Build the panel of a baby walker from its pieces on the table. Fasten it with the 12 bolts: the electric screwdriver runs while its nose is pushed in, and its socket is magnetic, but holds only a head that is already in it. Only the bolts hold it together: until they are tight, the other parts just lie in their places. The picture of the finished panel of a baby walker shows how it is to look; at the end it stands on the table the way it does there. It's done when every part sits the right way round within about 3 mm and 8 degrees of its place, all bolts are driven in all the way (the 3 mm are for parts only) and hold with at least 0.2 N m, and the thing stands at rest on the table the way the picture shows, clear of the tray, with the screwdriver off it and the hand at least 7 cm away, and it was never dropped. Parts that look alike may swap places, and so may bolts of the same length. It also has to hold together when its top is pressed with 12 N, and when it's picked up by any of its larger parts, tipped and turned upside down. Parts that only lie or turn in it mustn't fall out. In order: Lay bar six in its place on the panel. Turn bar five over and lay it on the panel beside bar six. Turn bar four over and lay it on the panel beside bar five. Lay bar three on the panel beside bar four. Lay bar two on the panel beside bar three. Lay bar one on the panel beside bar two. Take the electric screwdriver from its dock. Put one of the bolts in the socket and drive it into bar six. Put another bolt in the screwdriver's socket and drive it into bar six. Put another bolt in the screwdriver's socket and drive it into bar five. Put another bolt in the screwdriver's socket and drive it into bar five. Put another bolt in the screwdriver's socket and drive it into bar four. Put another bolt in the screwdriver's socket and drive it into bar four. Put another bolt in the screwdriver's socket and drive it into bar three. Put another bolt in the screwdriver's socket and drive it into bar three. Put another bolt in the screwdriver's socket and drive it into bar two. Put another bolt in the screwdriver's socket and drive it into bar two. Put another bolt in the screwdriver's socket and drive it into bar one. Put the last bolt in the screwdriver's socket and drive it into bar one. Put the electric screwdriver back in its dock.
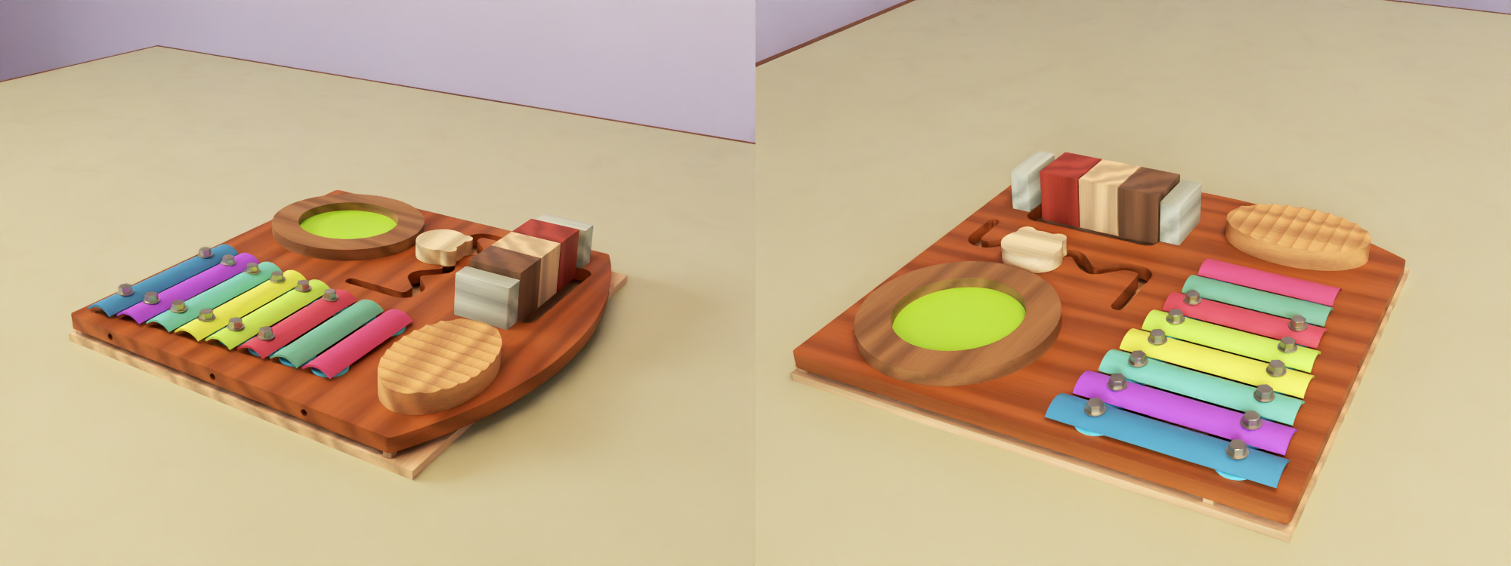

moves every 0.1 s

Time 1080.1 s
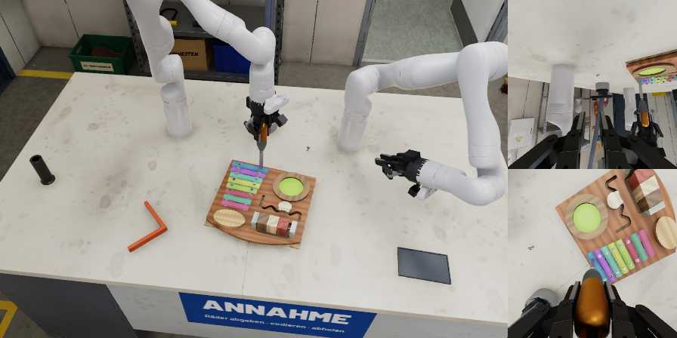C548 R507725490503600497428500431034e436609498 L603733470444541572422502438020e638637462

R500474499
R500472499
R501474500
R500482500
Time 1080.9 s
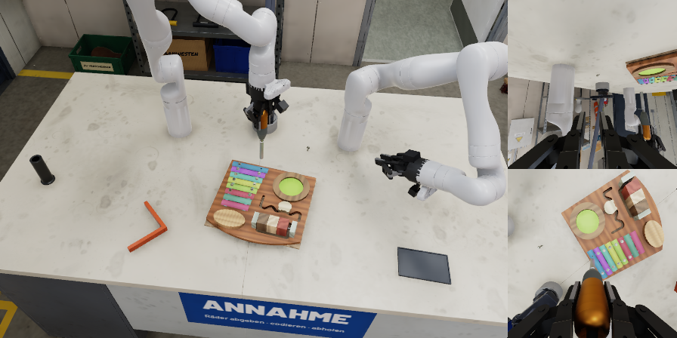C548 R507713490503600497428500431034e432606504 L603733470444541572422502438020e638637462

R500499500
hold
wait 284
R498499499 L498501501499501500503
R493499498 L493502503498503500503
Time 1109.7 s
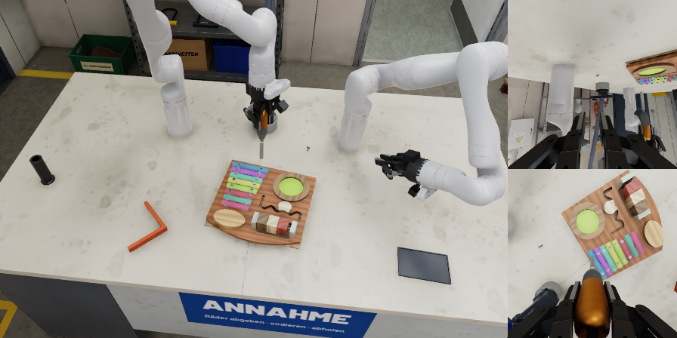C548 R507713490503600497428500431034e432606504 L602733470444542572422502438020e638637462

R484499495 L483505507497506499503
R474499491 L473508512496509498495
R466499488e475494514 L465511518494512497500
R460499487 L460512523492515497500
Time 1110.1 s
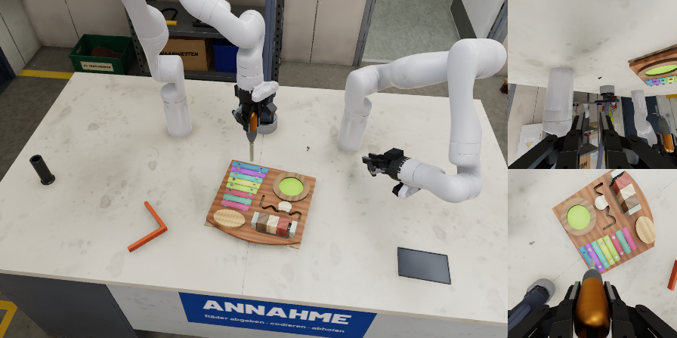C548 R499713487503600497428500431034e425604509 L594736474452546575416501446021e629633460

R459500487 L459513528491516497500
R462500488 L461514531491516497500
R470499490 L464514533490515497500
R480499493 L467513535490515497500e464483508
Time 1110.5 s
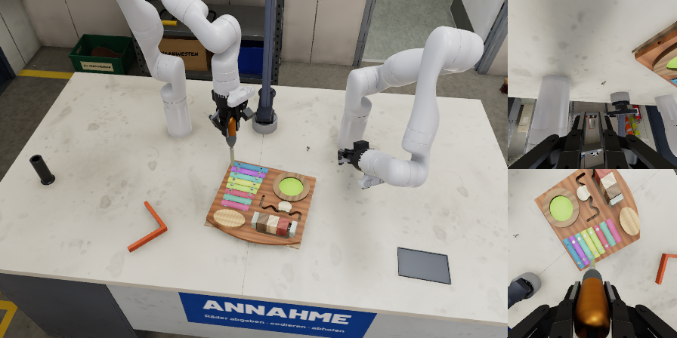C548 R482713482503600497428500431034e416602518 L575742487475558578405499470018e613627460

R489499497 L470512536490515497500
R495499499 L473513536490516498500
L476513537489516499500
L480513537489515499500
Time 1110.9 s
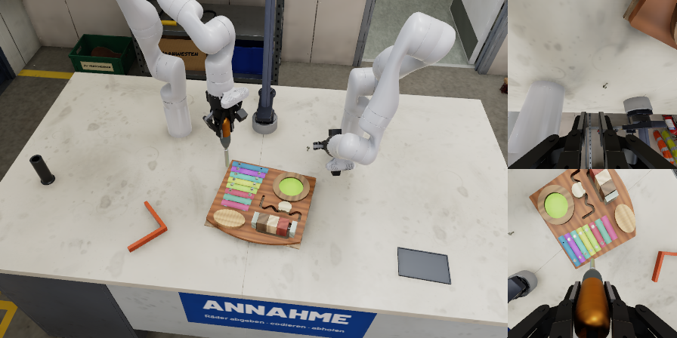C548 R479713481503600497428500431034e415601519 L564747501492567574401500490018e596621463

L483513537489515500500
L486513535489515500500
L489513534489515500500
L491512532490514501500
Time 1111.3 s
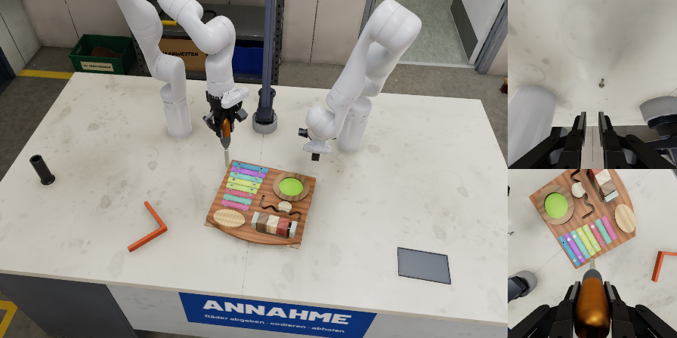C548 R479713481503600497428500431034e415601519 L556754518511579561401501515018e578618469

L494510526492512501500
L496507517494508501500
L498504509496505501500
L499501504498502501500
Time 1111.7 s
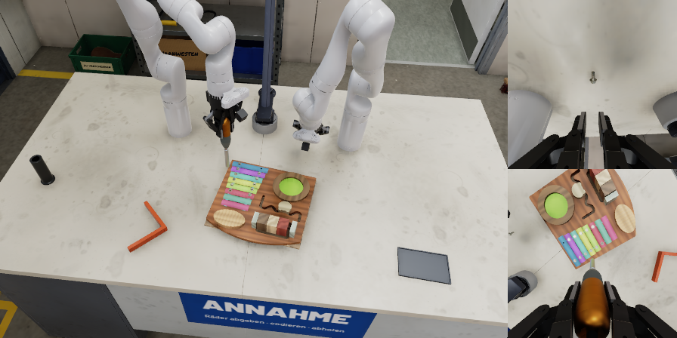C548 R479713481503600497428500431034e415601519 L554757526518584552404503529018e567617474

hold
hold
hold
hold
hold
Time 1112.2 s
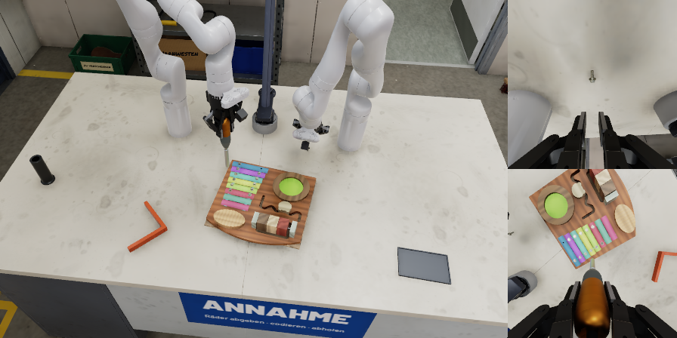C548 R479713481503600497428500431034e415601519 L554757527517584551404502529018e567616475

hold
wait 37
L499503497
L498507493
L496512489500499500500
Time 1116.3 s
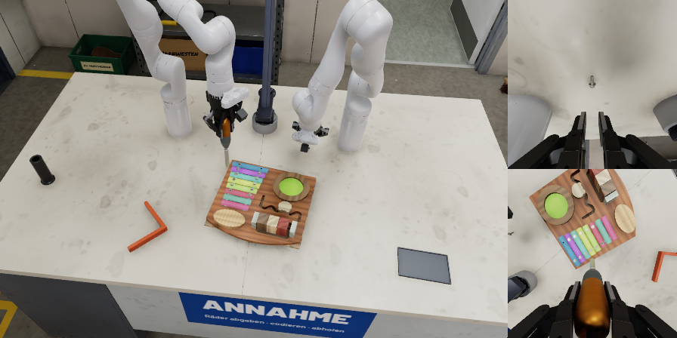C548 R479713481503600497428500431034e415601519 L553759525517584551404502529018e566617473

L495516486500498500500
L496517488
L498516493
L500513498
